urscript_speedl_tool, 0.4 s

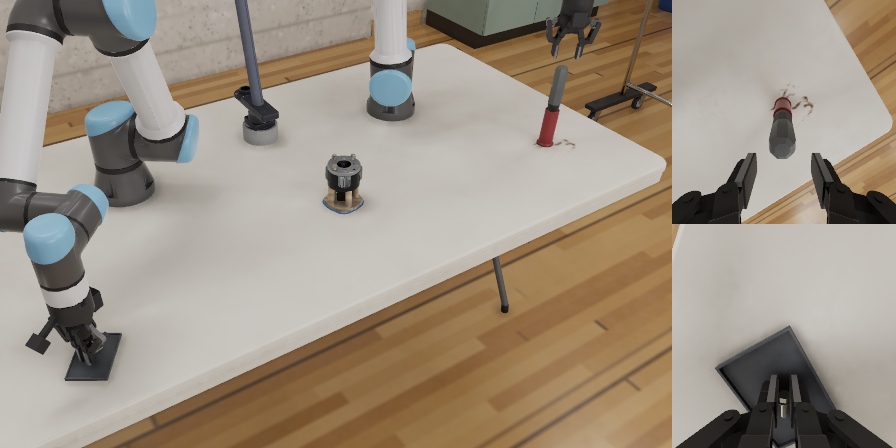R -456 955 840, 0 100 0, -88 0 47, 10. L 616 703 1666, 0 100 -1, 100 0 -9, 50. Camera 985, 1 61 79, 100 -1 0

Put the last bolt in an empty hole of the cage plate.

speedl(in_tool([-0.020, -0.008, -0.063, -0.04, 0.02, 0.04]), a=5) # right
rq_move(254) # right
speedl(in_tool([0.000, 0.000, 0.000, 0.00, 0.00, 0.00]), a=5) # left
rq_move(105) # left
